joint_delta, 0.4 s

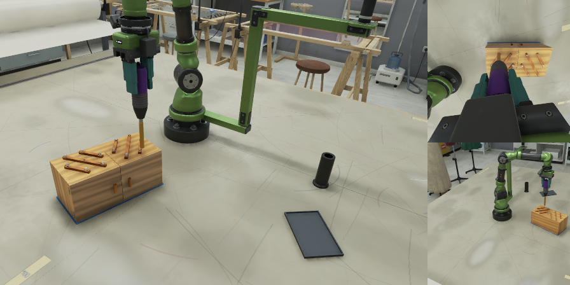R joints 42 5 61 93 -35 102 -97, 341 98 1067, 1 2 -100, 100 -9 1, 37. Camera 879 607 1348, -75 -42 -51, -52 85 6

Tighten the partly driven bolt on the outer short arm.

R510491493514514486489490
